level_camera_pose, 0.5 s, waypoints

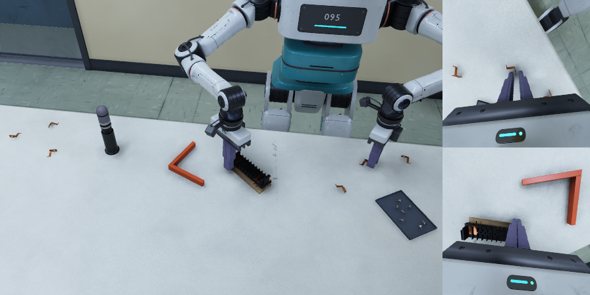R 24 937 872, -2 100 -2, -64 0 77, 0. L 487 947 895, 0 100 0, 61 0 79, 14. Base. Camera 961, 0 70 71, 100 0 0
R506734468498600498436500577000 L622737474500600500561500579014 B500500500

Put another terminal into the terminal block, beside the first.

L622737474500600500561500579000
